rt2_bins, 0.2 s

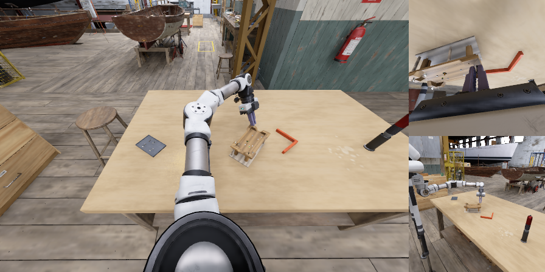R 815 -265 109, -36 -35 -86, 71 -70 -1, 6. Base. Head 0 46. Camera 250 0 591, 69 0 -72, 0 -100 0

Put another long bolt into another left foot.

0 127 128 124 128 128 128 255 128 128 128 128 128
